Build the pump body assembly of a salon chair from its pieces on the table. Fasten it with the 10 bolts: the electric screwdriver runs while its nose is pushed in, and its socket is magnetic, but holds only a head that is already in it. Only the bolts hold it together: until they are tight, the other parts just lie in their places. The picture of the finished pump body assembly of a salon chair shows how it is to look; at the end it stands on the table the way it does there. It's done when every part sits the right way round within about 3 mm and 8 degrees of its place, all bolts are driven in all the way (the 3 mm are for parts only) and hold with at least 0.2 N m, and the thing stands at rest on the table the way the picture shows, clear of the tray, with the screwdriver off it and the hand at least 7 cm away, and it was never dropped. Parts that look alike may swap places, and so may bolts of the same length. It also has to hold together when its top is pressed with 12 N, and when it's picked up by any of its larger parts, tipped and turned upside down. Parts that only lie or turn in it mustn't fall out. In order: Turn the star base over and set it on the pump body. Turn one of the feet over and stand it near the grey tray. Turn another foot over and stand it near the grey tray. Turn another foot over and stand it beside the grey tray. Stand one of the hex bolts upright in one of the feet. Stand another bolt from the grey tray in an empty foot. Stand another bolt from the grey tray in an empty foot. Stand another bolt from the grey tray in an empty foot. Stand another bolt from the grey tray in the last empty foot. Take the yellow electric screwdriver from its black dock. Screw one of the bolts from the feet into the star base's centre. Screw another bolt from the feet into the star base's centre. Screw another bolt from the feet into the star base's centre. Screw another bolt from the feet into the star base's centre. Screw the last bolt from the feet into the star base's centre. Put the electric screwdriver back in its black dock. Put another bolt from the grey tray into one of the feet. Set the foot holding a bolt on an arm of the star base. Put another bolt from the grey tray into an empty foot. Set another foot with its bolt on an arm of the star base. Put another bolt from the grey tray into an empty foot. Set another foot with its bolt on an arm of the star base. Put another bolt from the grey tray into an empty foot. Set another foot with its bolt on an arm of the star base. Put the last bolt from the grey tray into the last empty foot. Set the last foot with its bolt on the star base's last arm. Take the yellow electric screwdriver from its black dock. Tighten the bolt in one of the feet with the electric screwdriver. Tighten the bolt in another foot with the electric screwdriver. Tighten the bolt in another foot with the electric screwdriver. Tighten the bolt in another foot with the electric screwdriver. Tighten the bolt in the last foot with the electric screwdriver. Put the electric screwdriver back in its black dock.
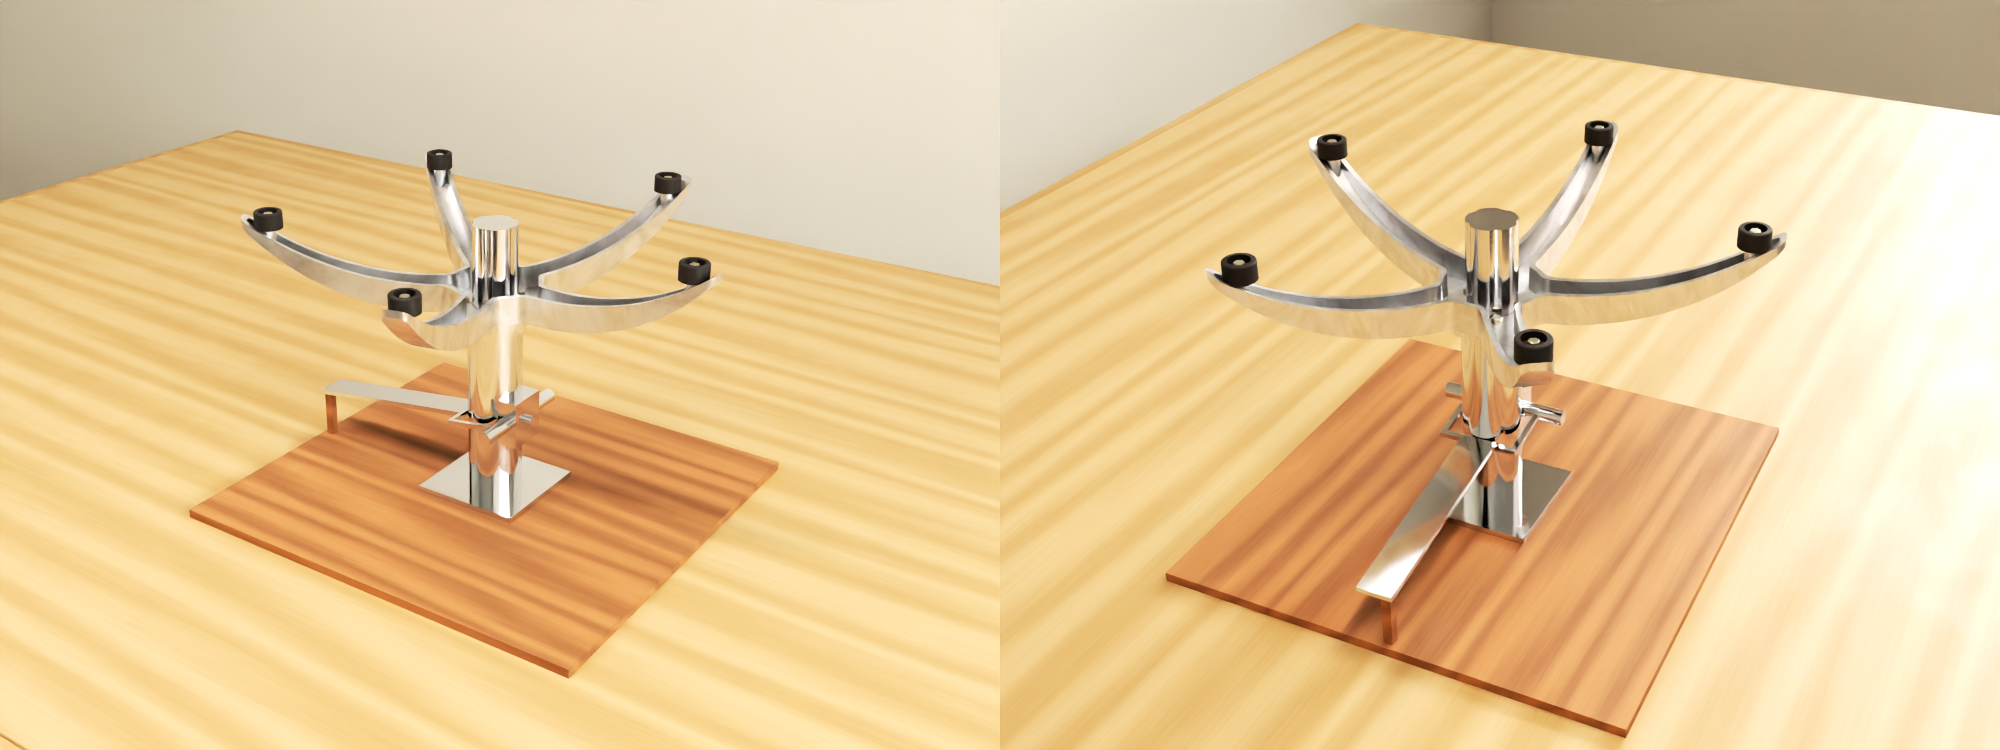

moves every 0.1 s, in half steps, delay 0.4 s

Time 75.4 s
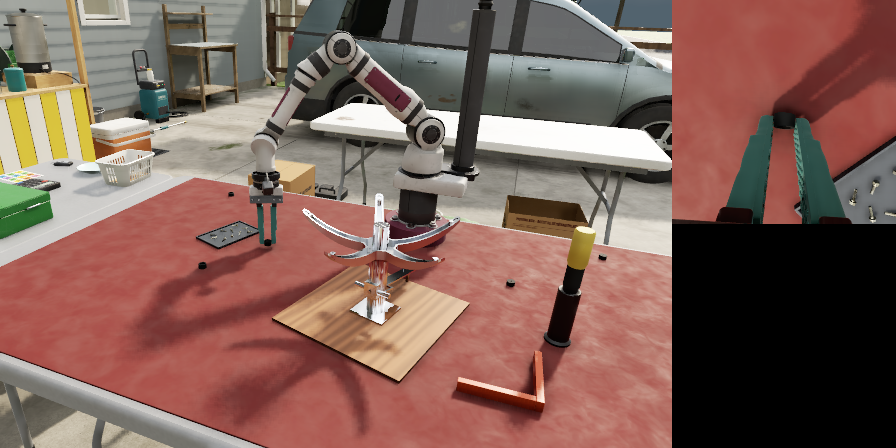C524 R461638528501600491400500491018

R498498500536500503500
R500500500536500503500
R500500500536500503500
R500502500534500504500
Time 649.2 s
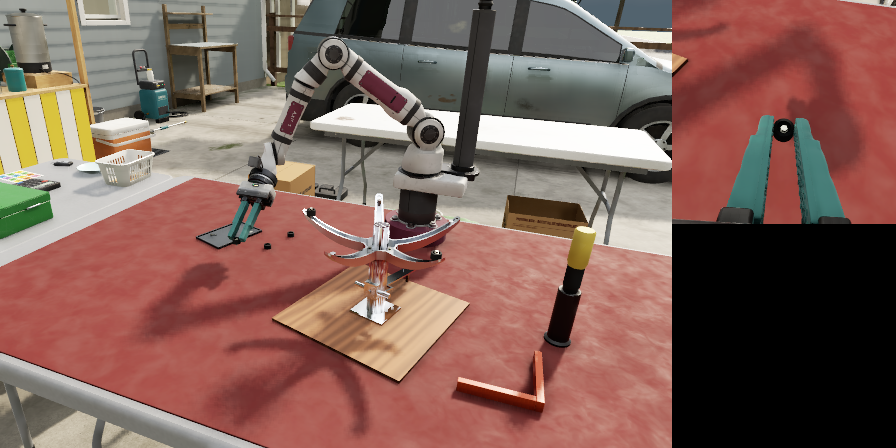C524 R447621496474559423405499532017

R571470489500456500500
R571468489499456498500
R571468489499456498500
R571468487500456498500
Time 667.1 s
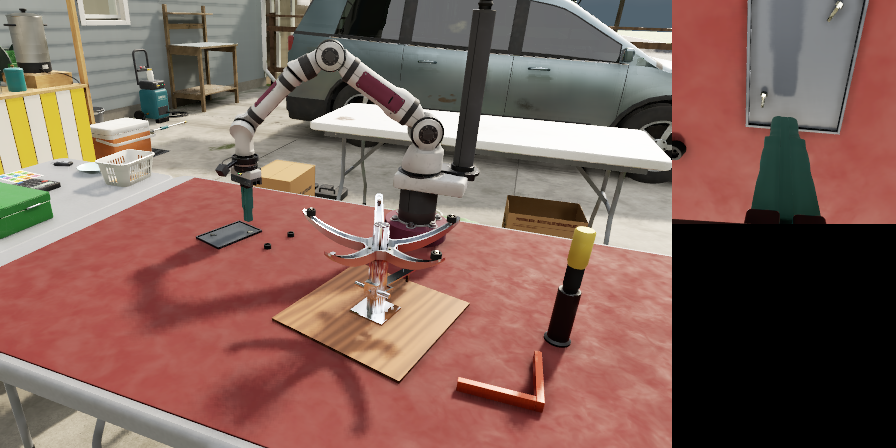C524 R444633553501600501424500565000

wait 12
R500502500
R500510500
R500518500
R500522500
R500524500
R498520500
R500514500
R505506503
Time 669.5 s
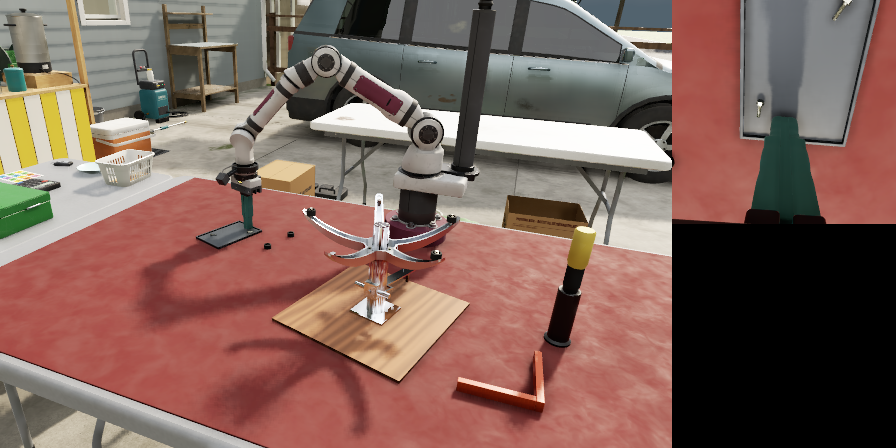C524 R444639553501600501424500565000

R517502515502500499500
R514500512
R512502509
hold
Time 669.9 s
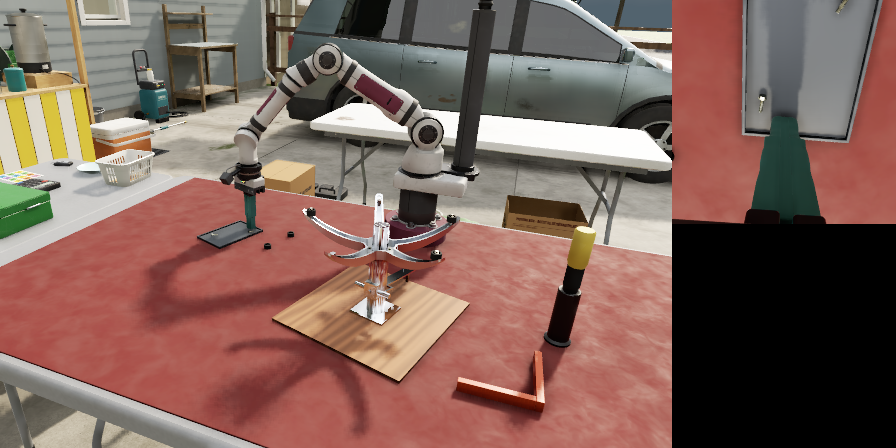C524 R446639555500600501424500565000

hold
hold
hold
hold
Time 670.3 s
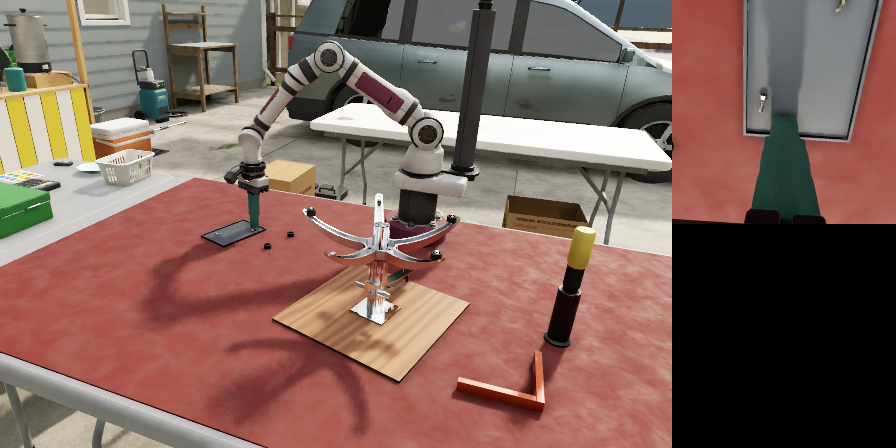C524 R448639557500600501424499564000

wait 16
R500500500
R500496500
R500484500
R497474497500502500514
R489470493500504498510
R477474486503510497500
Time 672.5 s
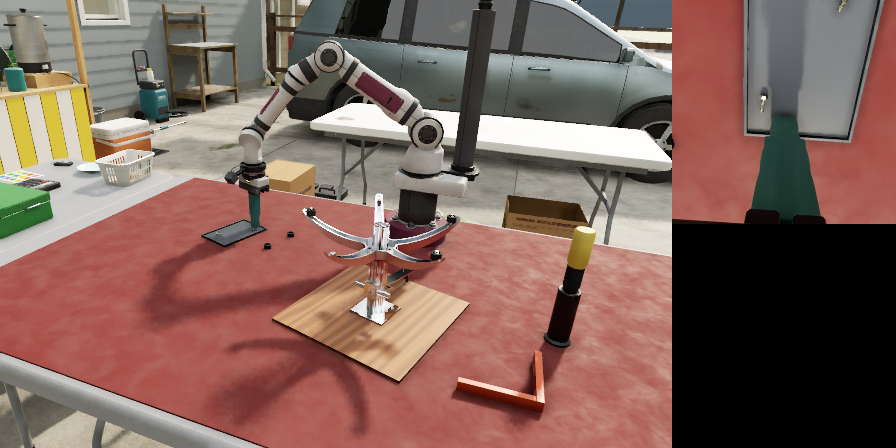C524 R448639557500600502424499565000

R462482478506516493500
R450486471509524490500
R438484466509530488500
R440482466509530490500
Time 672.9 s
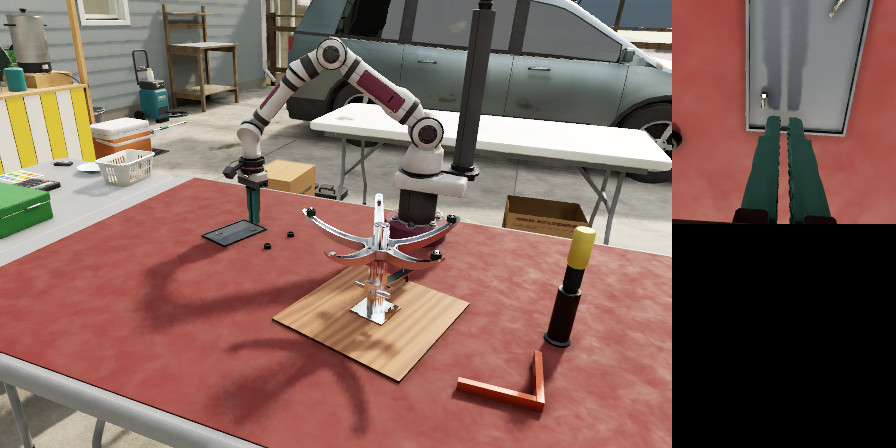C524 R447635556501600502425499566013

R450486471508526494500
R462496478505518495500
R475510485503510497500
R485522492
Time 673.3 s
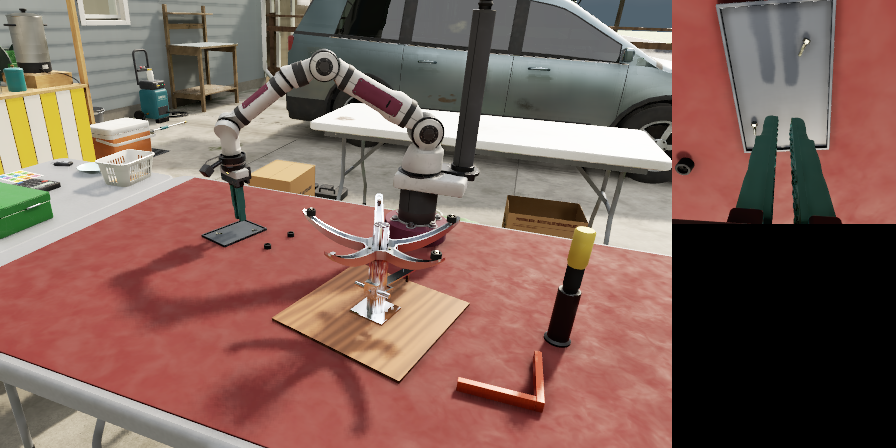C524 R439632551507600506434500575010

R493528496
R496524499500500502500
hold
R500502500
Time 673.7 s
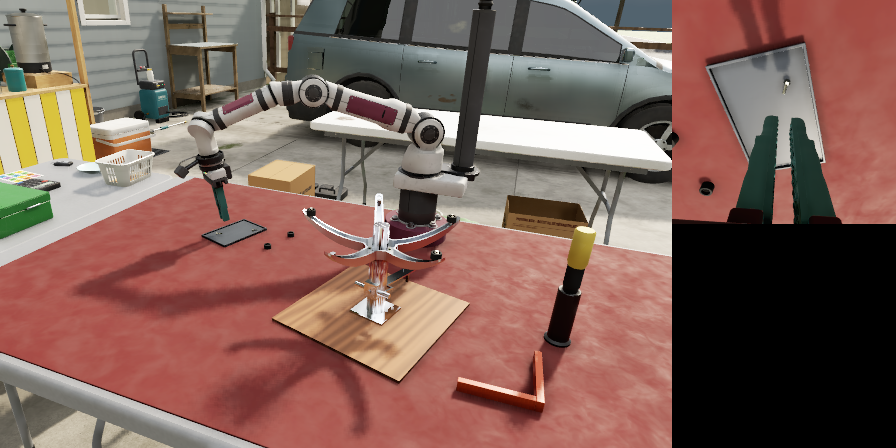C524 R430629546515598509447500585010

hold
hold
hold
hold
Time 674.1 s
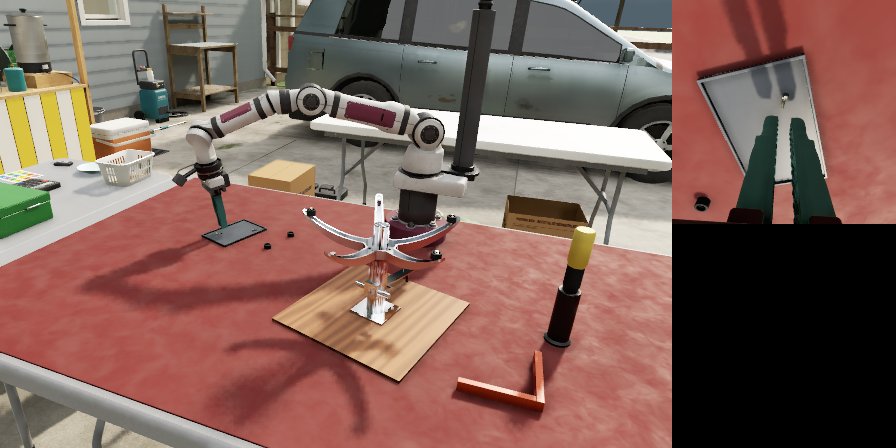C524 R429634545515598510447500585010

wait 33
R495502497
R487504493500498500500
R480508489500496500500
R477512484500496500500
R481514487
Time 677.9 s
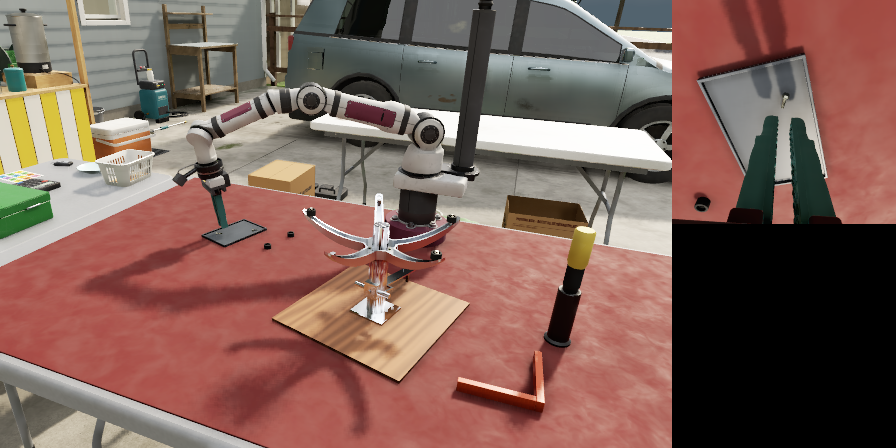C524 R429634545514599509447500585010

R487516493
R493516496
R496514499
R498510500
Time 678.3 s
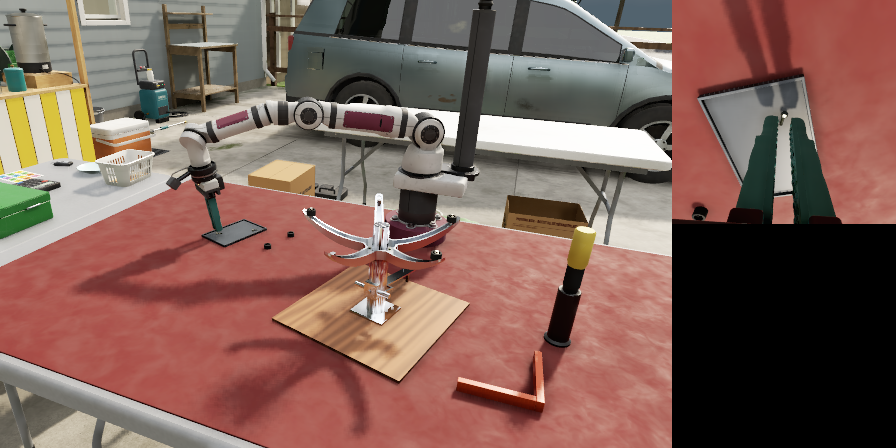C524 R425636543515598510446500584010

R500506500
R500504500
hold
hold
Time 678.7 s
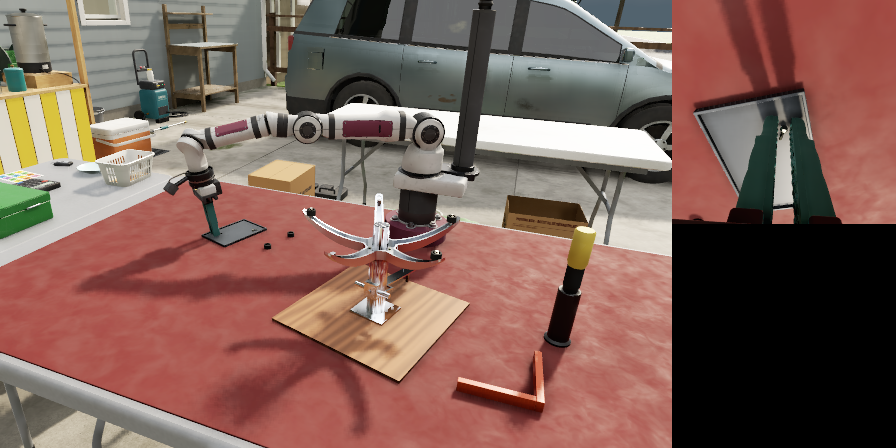C524 R424639542515598510445500584010

R500504500500500500490
hold
hold
hold
hold
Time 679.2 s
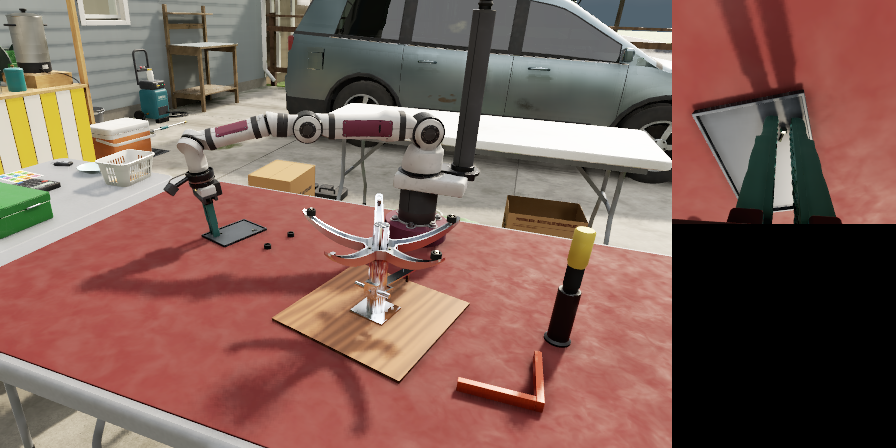C524 R424639542514598510445500584010

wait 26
R500498500
R500488500
R503476497498498501500
R510468492491492502500
R516470487484486506500
R521478483477482511500
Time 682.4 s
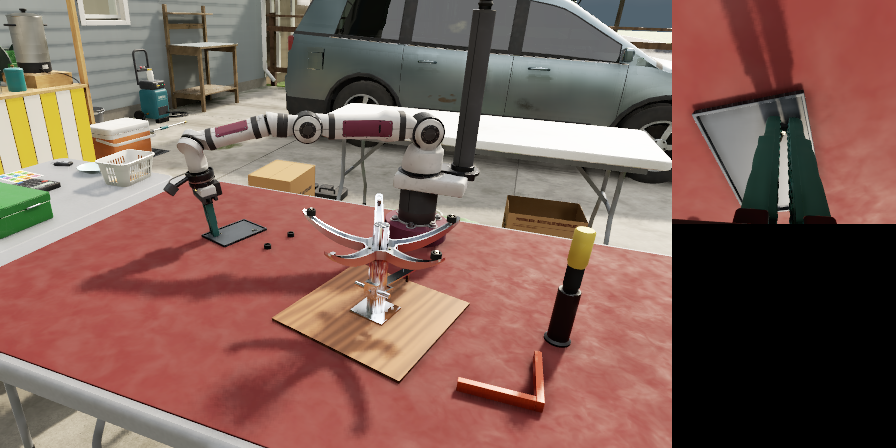C524 R424639542514599510445499584006

R521486481472478512500
R521490483470476511500
R520494485470476513500
R520494485468476513500
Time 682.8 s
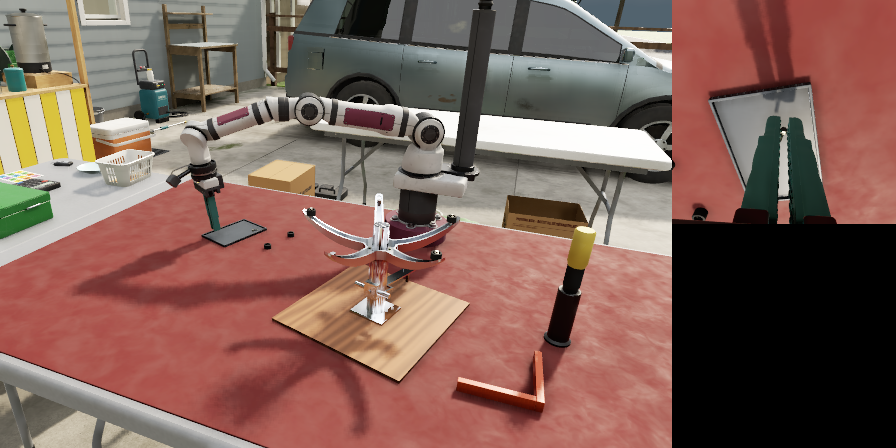C524 R425634540511599505441503581006

R520494485468476513500
R520492485470476511500
R520492485470476513500
R522494485470476513500
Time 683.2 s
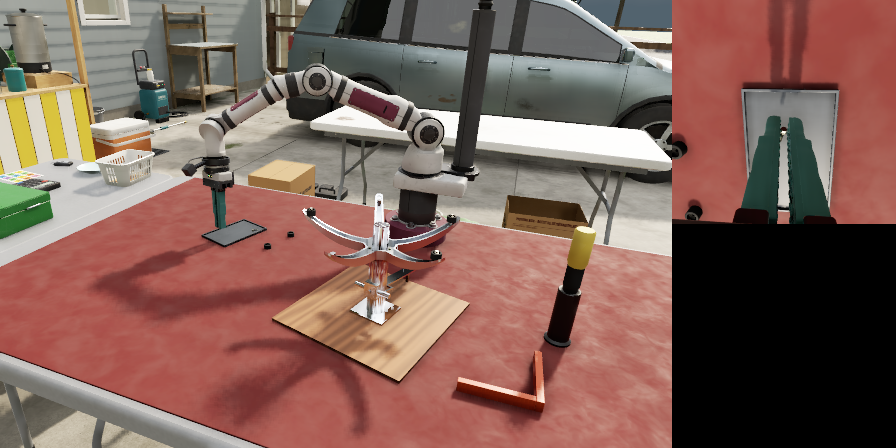C524 R429632537504599489430511570006

R522494487468476513500
R519492488470474513500
R520492486470474513500
R522494487470476513500
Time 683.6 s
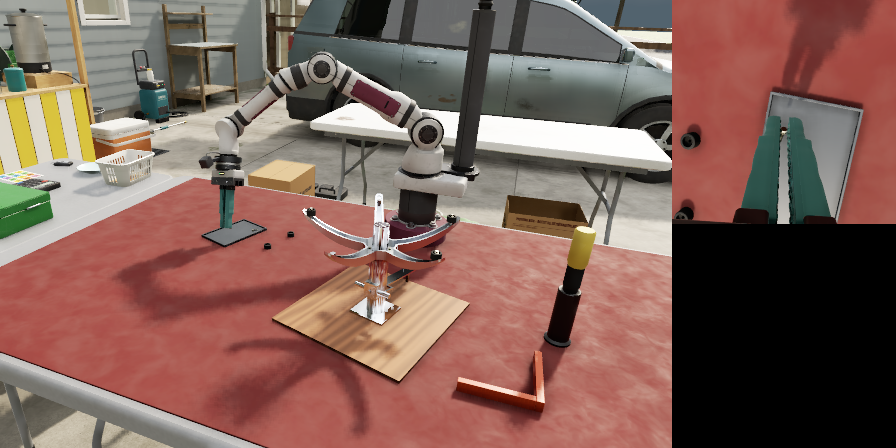C524 R434630534497594465416517552006

R519494488470476513500
R519492488470474513500
R519492488470474513500
R519492488468476513500
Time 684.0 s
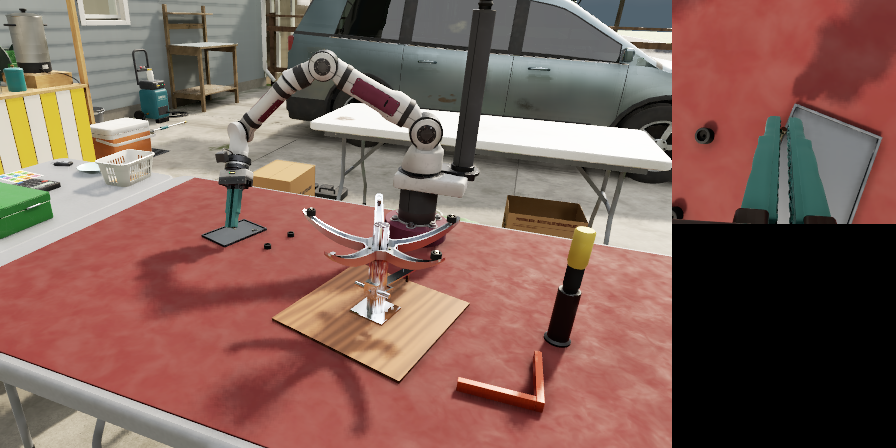C524 R438629531496584445407517532006

R521492489468476513500
R521494489470476513500
R519494488470476513500
R519494488470474513500
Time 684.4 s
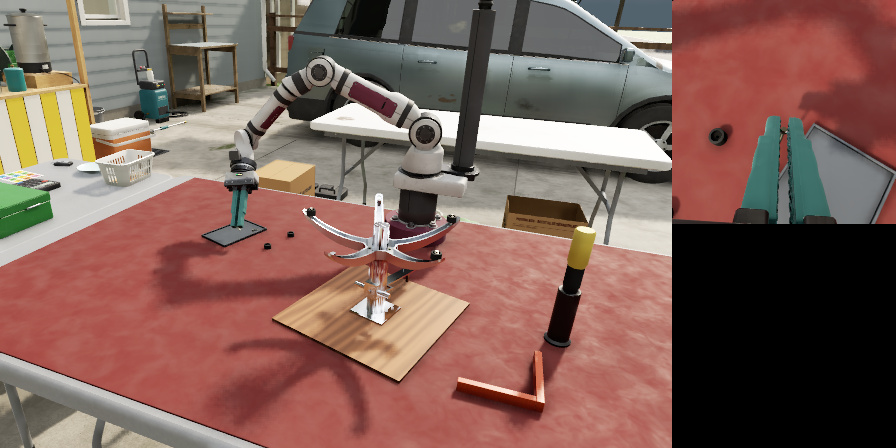C524 R442627529500570429402513513006

R521494489470476513500
R523494489470476513500
R521502489475480510500
R517514488482486508500
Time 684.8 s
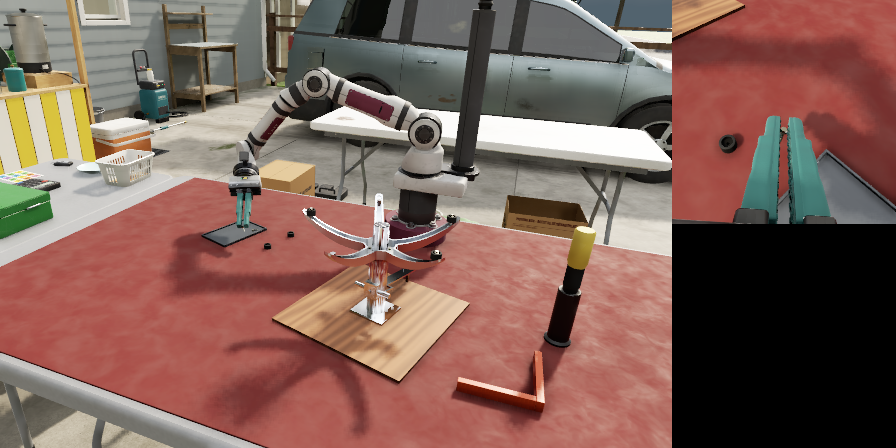C524 R445626527506556417400505496006

R513524491488492505500
R507528496
R502522499
R500510500
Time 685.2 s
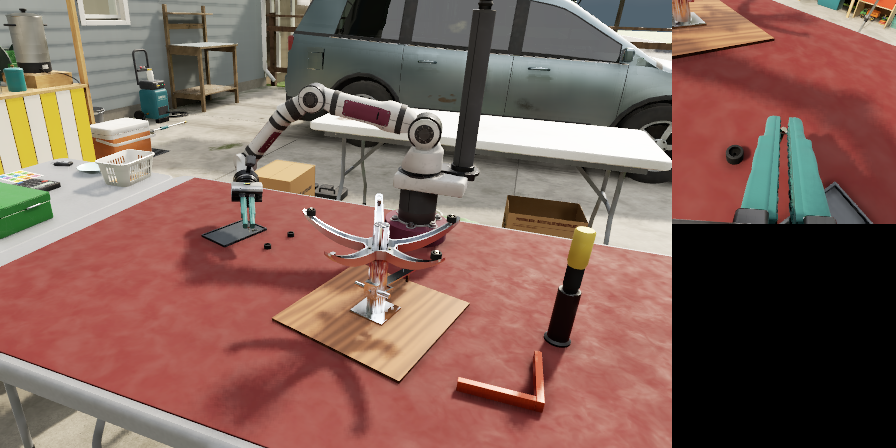C524 R450625525517538409403493479006

hold
hold
hold
hold
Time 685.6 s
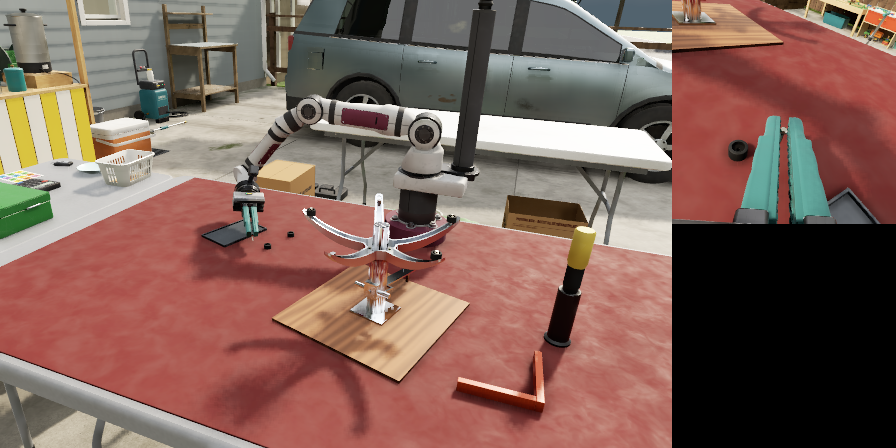C524 R452630523521532408404489474006

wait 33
R508502502
R517502506
R528502511
R536500513
R534504513
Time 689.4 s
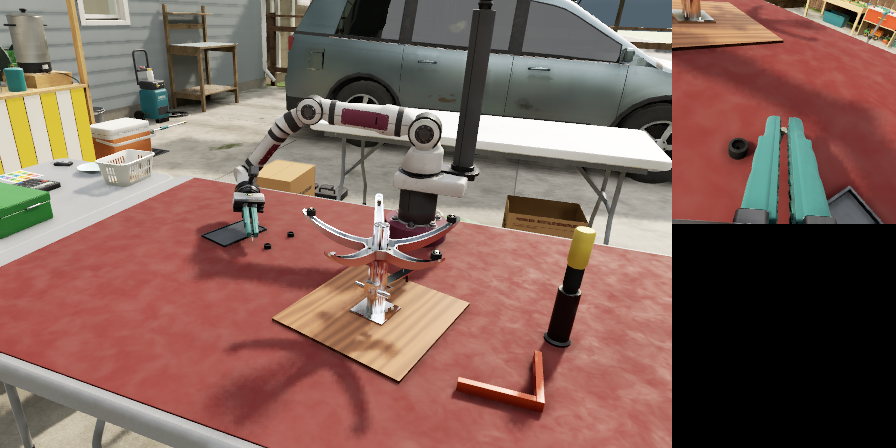C524 R452631523521533408404489475006

R524508510
R515512506
R506514501
R502512500
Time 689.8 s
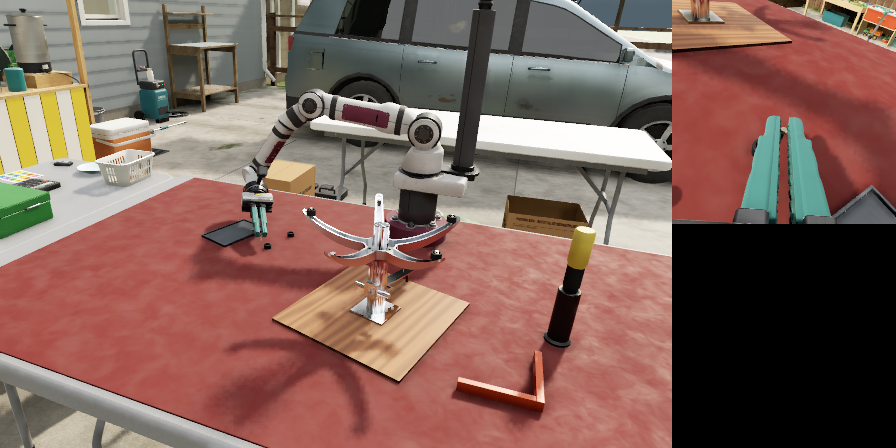C524 R458631526520533408404488475006

R500508500
R500504500
R500504498
R500504498
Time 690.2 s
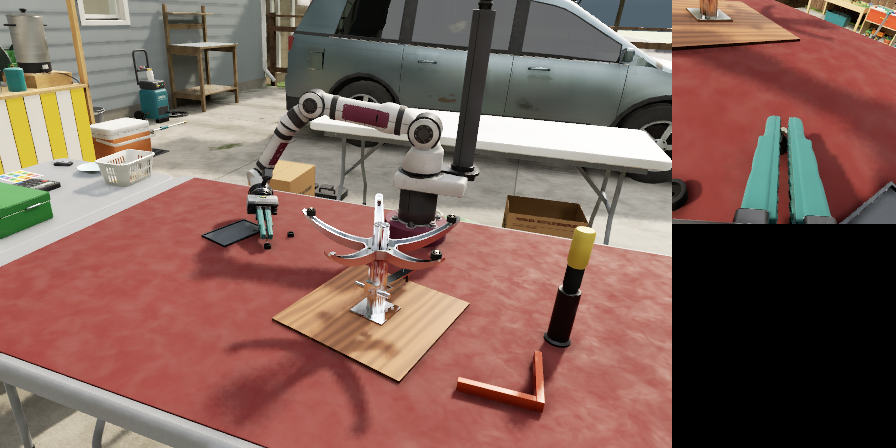C524 R460633527520532408404489475006

R500504498
R500504498
R501504496
hold
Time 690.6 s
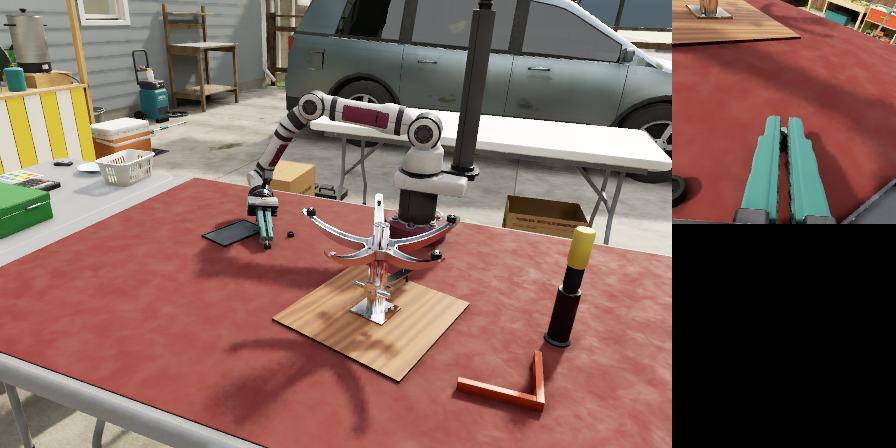C524 R461635526521533408404489475006

R501506496
hold
hold
hold
hold
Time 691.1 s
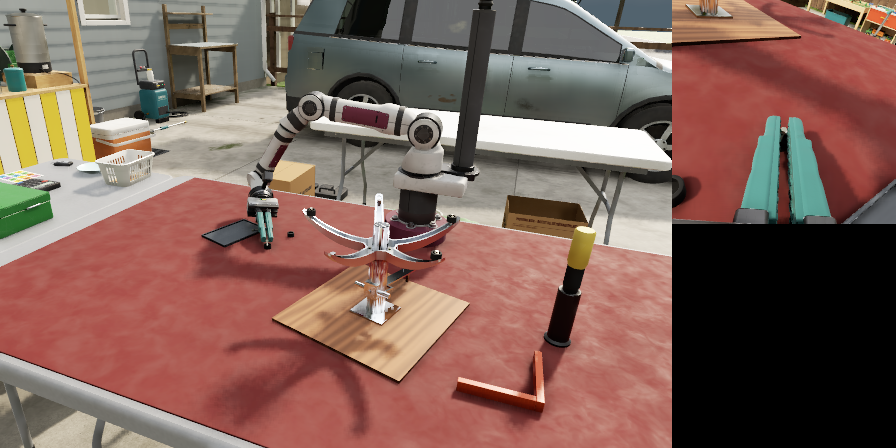C524 R461635526521532408404489475006

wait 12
R500502498
R500498500
R500498498
hold
hold
R500500500
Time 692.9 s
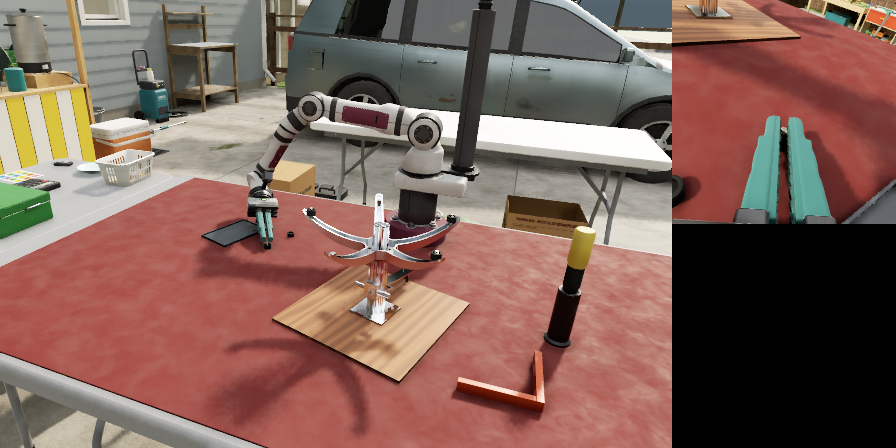C524 R460635526520532408404489475006

R500502500
R500504500
R500504500
R500504500
hold
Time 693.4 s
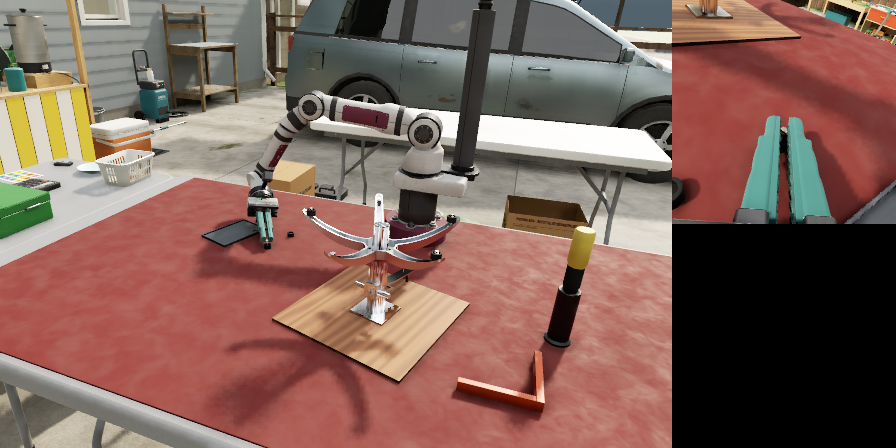C524 R461635526521533408404489475006

R500502500
hold
hold
hold
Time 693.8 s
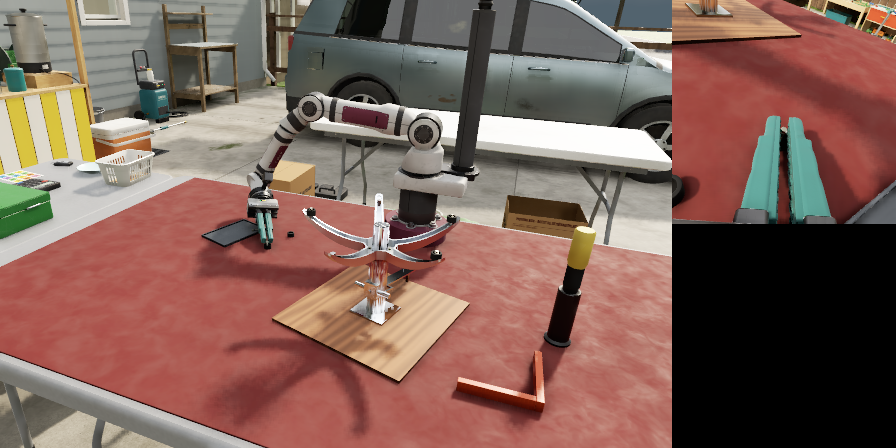C524 R461636526521533408404489475006

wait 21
R500500500500500500514
R500500500500500500508
hold
hold
R500498500
R500496500
R500490500
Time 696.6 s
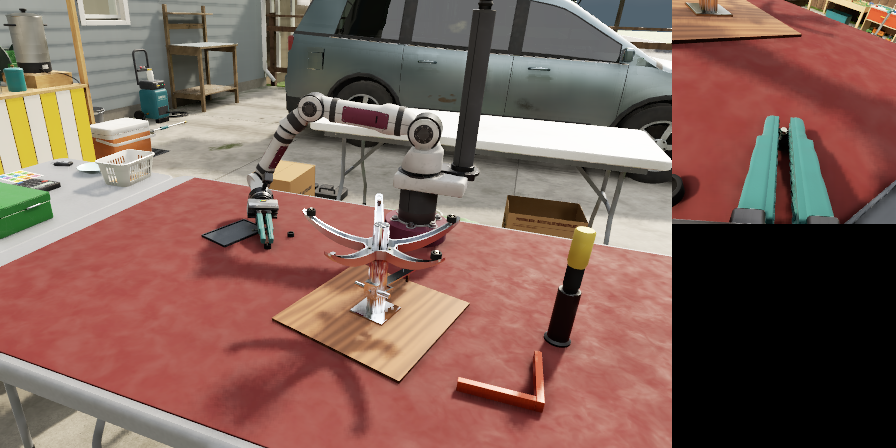C524 R461636526521533408404489475008

R500484500
R500478500504498501515
R500480500515496506500
R500484500524494512500
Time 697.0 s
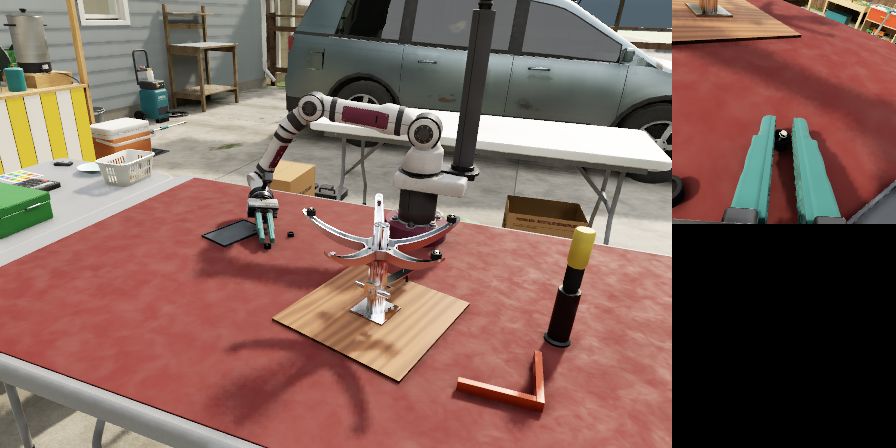C524 R461635526520533408404489475014

R500490500529492516500
R500492500533490517500
R500494500535490517500
R500494500535490517500
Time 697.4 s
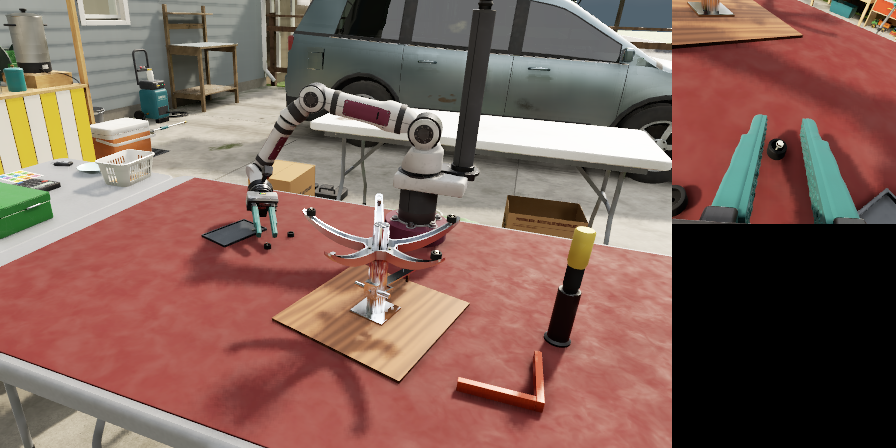C524 R461632526521540411405488472029

R500496502533490515500
R500496502533490515500
R500500502533492517500
R500502502535492517500
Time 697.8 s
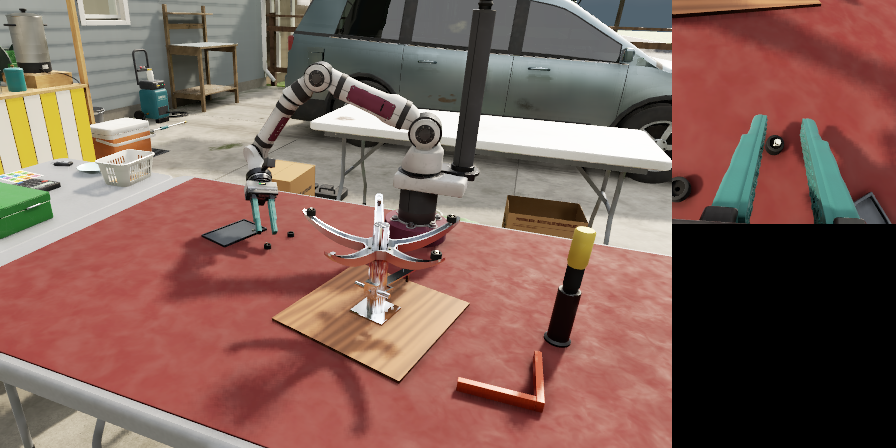C524 R460630526520559422408484464029

R500504502535490517500
R500504502535490517500
R500504502533490517500
R500502502533492517500
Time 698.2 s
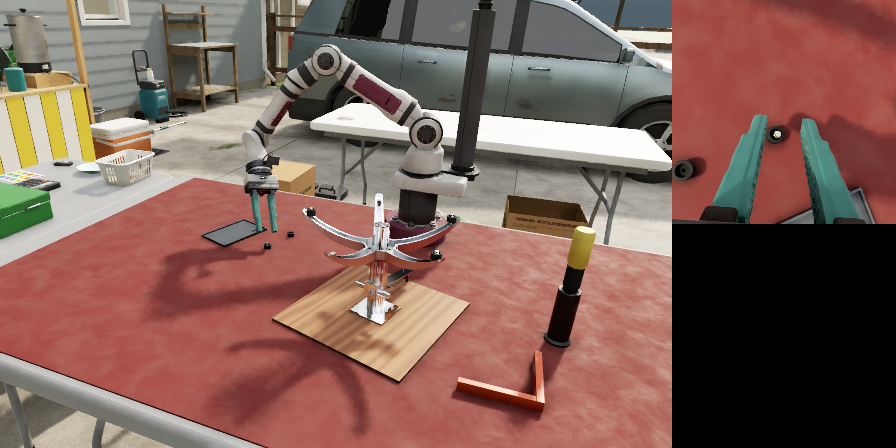C524 R460630527516580442413483454029

R500502502535492517500
R500502502535490517500
R499504504535490517500
R499504504533492517500
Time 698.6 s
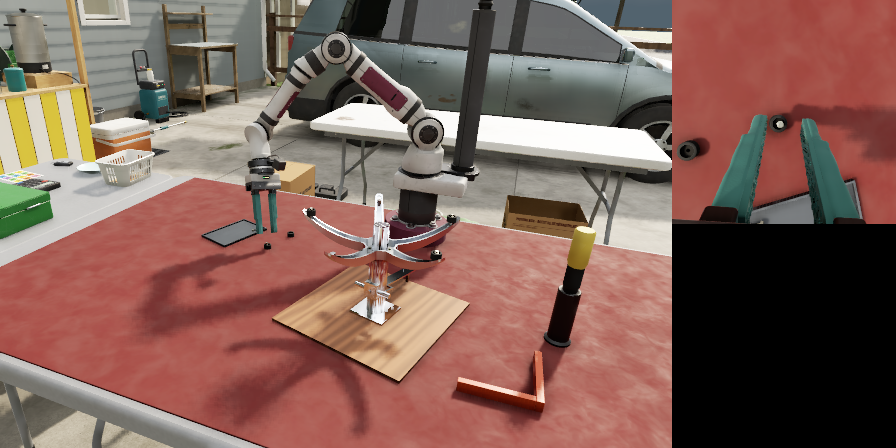C524 R460630527509593464418486444029

R500504502533492517500
R500504500533492515500
R500506500533492515500
R500508500528492513500
